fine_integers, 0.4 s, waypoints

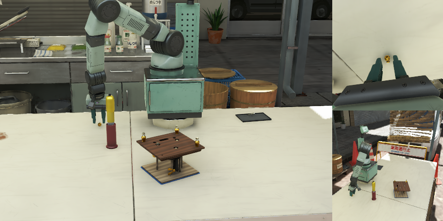R 36 -342 34, -23 1 -97, -3 -100 0, 32. Camera 1838 -210 707, -94 9 -33, 9 100 1
3563,-34227,3404,-31150,526,3563,3199

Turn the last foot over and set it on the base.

3727,-34238,1904,-31113,940,3551,3199
